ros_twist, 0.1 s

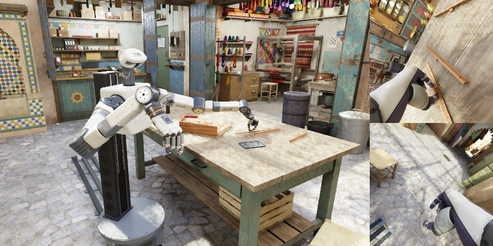R 561 -460 252, 0 0 -100, 97 -26 0, 21, tips 15 22 125, 15 72 125, 7 43 75, -10 40 66, -21 39 59. L 667 660 22, -18 20 -96, -74 -67 -1, 10, tips 15 -29 124, 15 -66 125, 7 -43 75, -10 -40 66, -21 -39 59. Base. Camera 945 -1223 609, -39 88 -28, 92 40 -1

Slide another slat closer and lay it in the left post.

right_twist: {linear: {x: 0.000, y: 0.000, z: 0.000}, angular: {x: 0.00, y: 0.00, z: 0.00}}
right_gripper: {position: 0.021}
right_thumb: {thumb_x: 0.000, thumb_y: 0.000, thumb_z: 0.000}
right_index: {index_x: 0.000, index_y: 0.000, index_z: 0.000}
right_middle: {middle_x: 0.000, middle_y: 0.000, middle_z: 0.000}
right_ring: {ring_x: 0.000, ring_y: 0.000, ring_z: 0.000}
right_little: {little_x: 0.000, little_y: 0.000, little_z: 0.000}
left_twist: {linear: {x: 0.000, y: 0.000, z: 0.000}, angular: {x: 0.00, y: 0.00, z: 0.00}}
left_gripper: {position: 0.005}
left_thumb: {thumb_x: 0.000, thumb_y: -0.012, thumb_z: 0.000}
left_index: {index_x: 0.000, index_y: 0.013, index_z: 0.000}
left_middle: {middle_x: 0.000, middle_y: 0.000, middle_z: 0.000}
left_ring: {ring_x: 0.000, ring_y: 0.000, ring_z: 0.000}
left_little: {little_x: 0.000, little_y: 0.000, little_z: 0.000}
cmd_vel: {linear: {x: 0.000, y: 0.000}, angular: {z: 0.00}}
